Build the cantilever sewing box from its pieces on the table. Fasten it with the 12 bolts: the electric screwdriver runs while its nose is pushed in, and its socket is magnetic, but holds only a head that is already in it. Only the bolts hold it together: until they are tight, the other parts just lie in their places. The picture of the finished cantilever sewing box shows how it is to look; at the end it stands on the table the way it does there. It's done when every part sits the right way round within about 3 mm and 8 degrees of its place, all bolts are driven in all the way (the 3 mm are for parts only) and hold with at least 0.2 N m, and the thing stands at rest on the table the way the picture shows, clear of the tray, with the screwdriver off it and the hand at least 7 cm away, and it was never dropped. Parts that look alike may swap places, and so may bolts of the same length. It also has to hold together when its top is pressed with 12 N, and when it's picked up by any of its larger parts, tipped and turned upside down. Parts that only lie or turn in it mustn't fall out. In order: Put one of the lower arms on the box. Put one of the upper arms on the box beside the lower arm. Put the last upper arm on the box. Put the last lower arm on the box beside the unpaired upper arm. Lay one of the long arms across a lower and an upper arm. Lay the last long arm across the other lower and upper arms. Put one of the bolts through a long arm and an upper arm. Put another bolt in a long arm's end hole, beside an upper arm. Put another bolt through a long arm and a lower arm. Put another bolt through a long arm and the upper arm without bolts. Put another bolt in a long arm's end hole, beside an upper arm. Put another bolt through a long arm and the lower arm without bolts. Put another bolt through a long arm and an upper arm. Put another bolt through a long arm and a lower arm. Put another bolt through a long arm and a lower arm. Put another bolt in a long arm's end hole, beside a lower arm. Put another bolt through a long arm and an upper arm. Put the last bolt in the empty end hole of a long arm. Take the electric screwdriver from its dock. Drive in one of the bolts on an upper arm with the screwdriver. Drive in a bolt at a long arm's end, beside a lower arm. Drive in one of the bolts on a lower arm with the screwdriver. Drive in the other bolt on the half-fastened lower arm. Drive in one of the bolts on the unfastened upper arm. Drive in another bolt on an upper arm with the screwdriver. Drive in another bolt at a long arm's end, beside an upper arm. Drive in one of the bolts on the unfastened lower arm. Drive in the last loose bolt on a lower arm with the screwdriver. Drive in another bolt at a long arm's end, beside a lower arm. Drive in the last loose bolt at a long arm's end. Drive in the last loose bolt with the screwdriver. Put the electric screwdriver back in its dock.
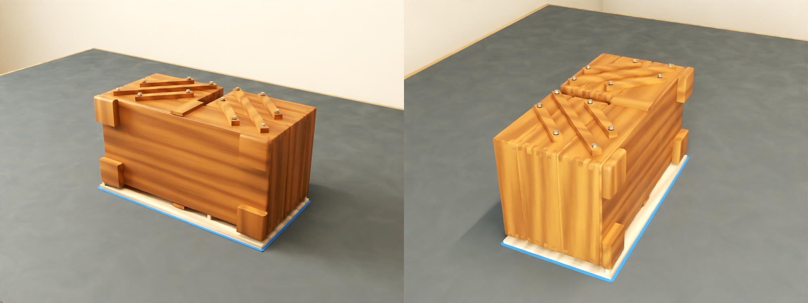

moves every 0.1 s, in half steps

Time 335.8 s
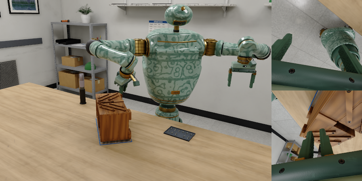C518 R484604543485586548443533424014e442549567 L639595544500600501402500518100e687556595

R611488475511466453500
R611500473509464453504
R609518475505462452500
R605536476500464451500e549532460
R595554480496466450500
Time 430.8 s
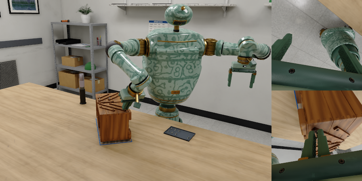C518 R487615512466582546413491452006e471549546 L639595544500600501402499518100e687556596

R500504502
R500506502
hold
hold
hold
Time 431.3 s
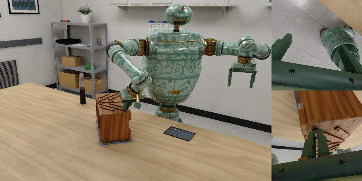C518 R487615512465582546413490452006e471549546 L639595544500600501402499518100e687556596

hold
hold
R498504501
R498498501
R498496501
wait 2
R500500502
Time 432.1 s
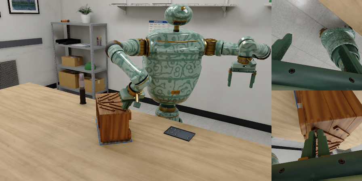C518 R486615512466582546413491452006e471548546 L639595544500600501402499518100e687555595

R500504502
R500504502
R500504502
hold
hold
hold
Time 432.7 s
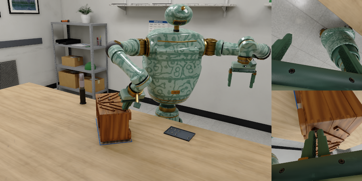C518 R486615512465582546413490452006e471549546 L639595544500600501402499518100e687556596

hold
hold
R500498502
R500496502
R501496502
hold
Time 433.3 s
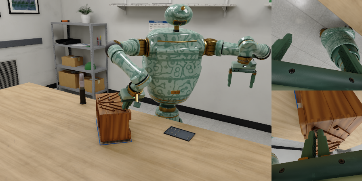C518 R487615512466582546413491452006e470548546 L639595544500600501402499518100e687556595

R500500502
R500504500
R500506500
R500504500
hold
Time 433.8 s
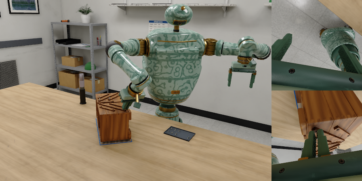C518 R487615512465582546413490452006e471549546 L639595544500600501402500518100e687555596

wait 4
R500500500
R500498500
R500496500
hold
R500500502
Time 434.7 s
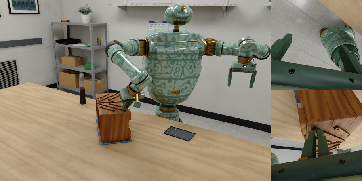C518 R487615512466582546413491452006e471548546 L639595544500600501402499518100e687555596

R500504502
R500506500
hold
R500506502
hold
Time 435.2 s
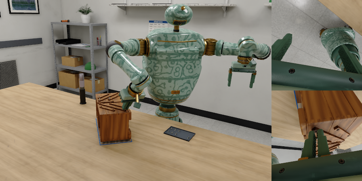C518 R487615512465582546413490452006e471549546 L639595544500600501402500518100e687555596

hold
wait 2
R500502500
R500498500
R500496500
R499496498
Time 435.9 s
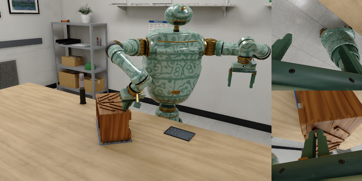C518 R487615512466582546413491452006e471549546 L639595544500600501402499518100e687556595

R499498498
R500504500
R500506502
R500504502
hold
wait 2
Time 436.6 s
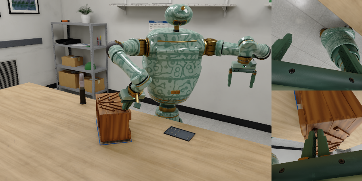C518 R487615512466582546413490452006e471549546 L639595544500600501402499518100e687555596

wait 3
R498500501
R498498501
R499498506
R498498508
R499500506
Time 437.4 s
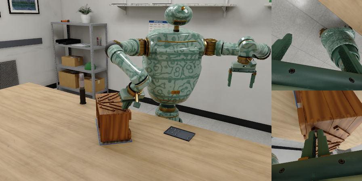C518 R486615513466582546413491452006e470548546 L639595544500600501402499518100e687556595

R500502502
R500504500
R500504500
hold
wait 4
R500496500
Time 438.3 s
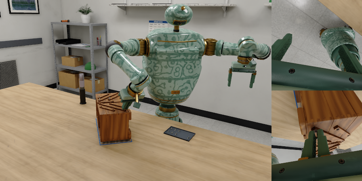C518 R486615513466582546413490452006e470549546 L639595544500600501402499518100e687556596

R499490498
R499484498
R500484498
hold
hold
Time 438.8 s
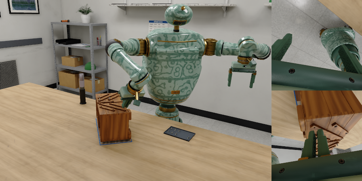C518 R486613512466582546413491452006e471547546 L639595544500600501402499518100e687555596

hold
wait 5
R500492500
R502474500
R516460504502494492500
R549462512508480477500
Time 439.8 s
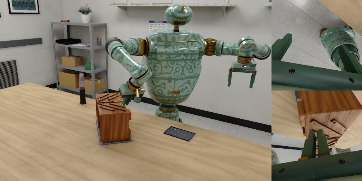C518 R487608512467583546414493450006e471544547 L639595544500600501402500518100e687555595

R580468517511470464500
R596474519513466456500
R598474519514464452500
R600476522514462452500
R600478522514462452500
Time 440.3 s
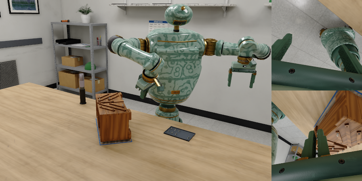C518 R511601517485587547438529427006e475542545 L639595544500600501402500518100e687555595

R598484521514464452500
R594494520512464451500e524530487
R586516519510462451500
R576540516506462450500
R571560513498464448500
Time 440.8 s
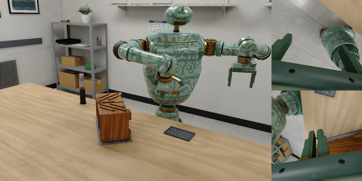C518 R534603521504584554485554417006e481550542 L639595544500600501402499518100e687556595

R567574512494466449500
R567578512489466450500
R567578512485466449500
R567578512485468449500
R565578512485468449500
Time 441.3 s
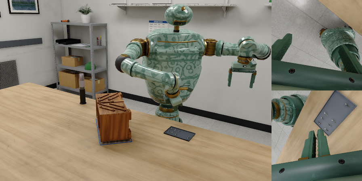C518 R552622524526582551535541416006e484567542 L639595544500600501402499518100e687556595

R563578511484466449500
R563578511484466449500
R563576511483468451500
R561574511485468451500
R557570512486470455500
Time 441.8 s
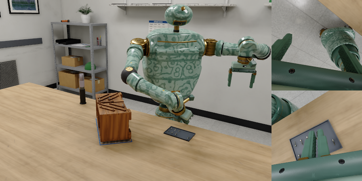C518 R569642527545573552571506429006e492584545 L639595544500600501402500518100e687556595

R547564511488476464500
R527554508493486480500
R511542505496494491500
R502530500
R500522500
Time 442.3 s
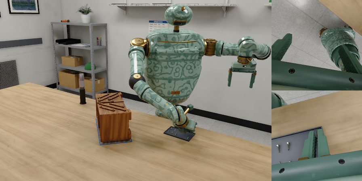C518 R576655528552567554578489439006e502592548 L639595544500600501402500518100e687556595

R500512500
R500504500500500500515
R498500500500500500504
hold
hold
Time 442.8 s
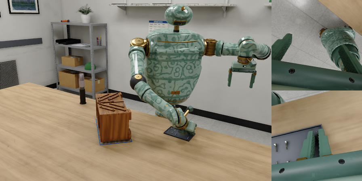C518 R575657528552567554578489439010e503593549 L639595544500600501402499518100e687556595

R500496502
R500490500
R500486500498500500512
R500484500
R500486502
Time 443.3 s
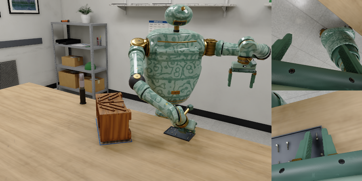C518 R576655528552567553578488439022e501592548 L639595544500600501402499518100e687556595

R500492502
hold
hold
hold
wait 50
R500502500500500500490
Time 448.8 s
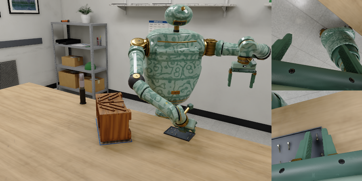C518 R575654528552567553578488439022e500592548 L639595544500600501402499518100e687556595

R498510501
R497518503
R498518501
R498512500
R500506500
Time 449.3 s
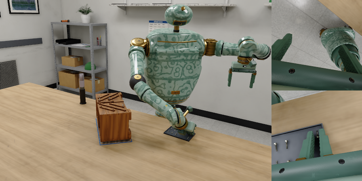C518 R575658528552567553578488439012e502593549 L639595544500600501402499518100e687556595

R500502500501502502503
hold
R500500500500500500486
hold
hold
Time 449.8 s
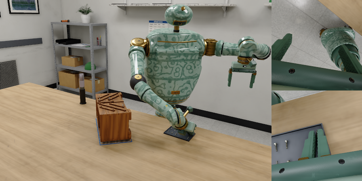C518 R575658528552567554578489438006e503593549 L639595544500600501402499518100e687556595

hold
hold
hold
hold
hold
R500502502
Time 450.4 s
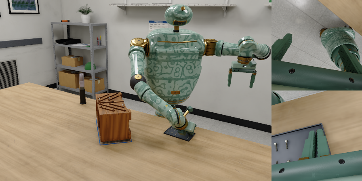C518 R575658528552567553578489438005e502593549 L639595544500600501402499518100e687556595

hold
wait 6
R500500502
R500486502
R496466501499502504500
R477446501503510515500
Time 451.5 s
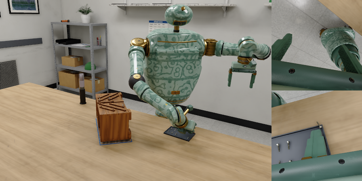C518 R575654528551568553578490438000e500592548 L639595544500600501402499518100e687556595

R454436501510522527500
R500498502500500500500
hold
hold
hold
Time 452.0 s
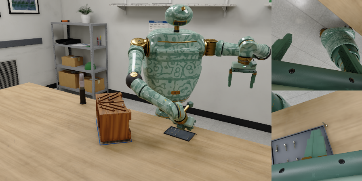C518 R573651528550569552576493436000e497590547 L639595544499600501402499518100e687556595

R498500501
hold
hold
hold
hold
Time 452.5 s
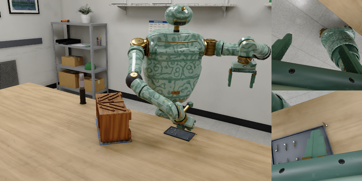C518 R573651528550569552576493436000e497590547 L639595544500600501402499518100e687556595

hold
hold
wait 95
R502500500500502502514
R506502501496512509506
R512504503493524519506
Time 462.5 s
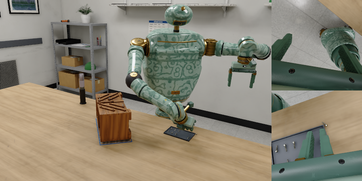C518 R574652528550571550574494433012e496590547 L639595544500600501402499518100e687556595

R516506504489534528500
R518508502488540534510
R520508503487544536500
R520508503487544538514
R518506502487544538500
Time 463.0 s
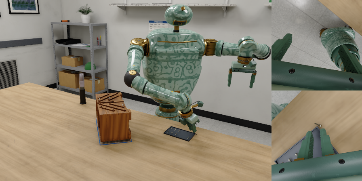C518 R579654529538589525546505411016e496587546 L639595544500600501402499518100e687556595

R515506506487544536505
R517506506487544536500
R518506504487544536504
R515504506488542534500
R511502507489536530500
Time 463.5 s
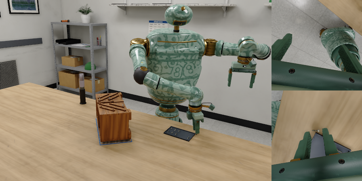C518 R583656530513599504507503400025e509581544 L639595544500600501402500518100e687556595

R507500506492526523500
R505500505495516513500
hold
R500498500500502502504
hold
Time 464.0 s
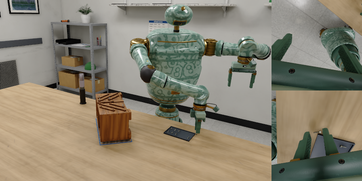C518 R584656531501600499493499400029e516579544 L639595544500600501402500518100e687556595

R500500502500500500497
hold
hold
R500498500
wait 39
R500500502500500500503
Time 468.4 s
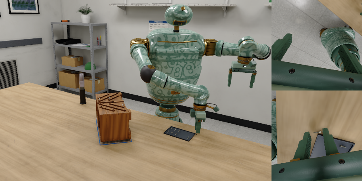C518 R584656531501600499493499400026e516579544 L639595544500600501402499518100e687556595

R498510501
R498520501500498500497
R498522500
R500516500500500500500
hold
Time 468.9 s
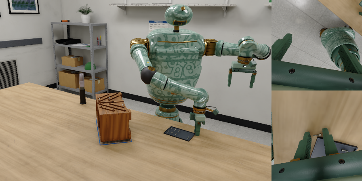C518 R584660531501600499493500400025e517582545 L639595544500600501402499518100e687556595

R500502500
R500500500500500500497
hold
R500500502500500500497
hold
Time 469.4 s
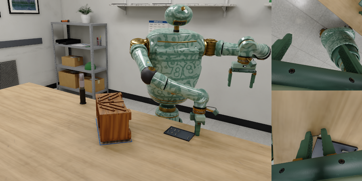C518 R584660531501600499493499400020e517582545 L639595544500600501402499518100e687556595

R500500502500500500497
hold
R500500500500500500497
hold
R500500500500500500497
R500500500500500500497
R500500500500500500497
R500500500500500500497
R500500500500500500497
R500500500500500500497
R500500500500500500497
R500500500500500500497
R500500500500500500497
R500500502500500500497
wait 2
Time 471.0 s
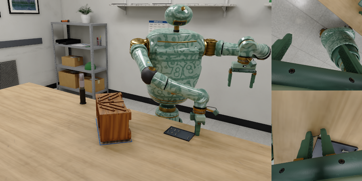C518 R584660531501600499493499400018e518582545 L639595544500600501402499518100e687556595

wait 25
R500496500
R500484502
R496472501500504500500e487492495
R478472497500518500500
R460480495500534500500
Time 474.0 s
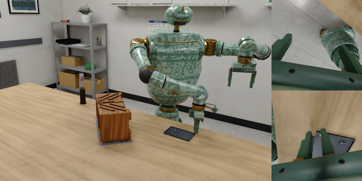C518 R581655531501600499484499401018e514580544 L639595544500600501402499518100e687556595

R447486491500546500500
R440494492500550500500
R442502492500548500500
R452508495502540500500
R472516495502524500500
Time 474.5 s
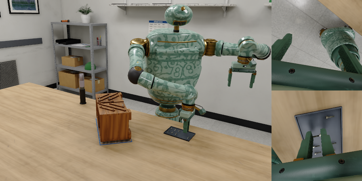C518 R568655529501600500447500415018e500581544 L639595544500600501402499518100e687556595

R488522497500510500500
R498522500
R502514500
R501506502
R500502502500500500515
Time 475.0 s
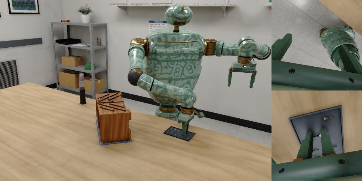C518 R567660529501600500445500417018e500584545 L639595544500600501402499518100e687556595

R500500500500500500506
hold
R500500502
R500496502
R498486500
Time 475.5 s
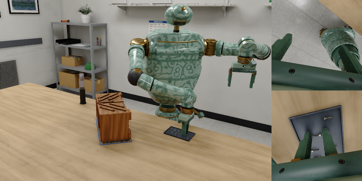C518 R567659529501600500445500417024e500584544 L639595544500600501402499518100e687556595

R499478498500494498500
R500480498501478488500
R502488499503464478500
R500494500507456473500
R500496498507452471500
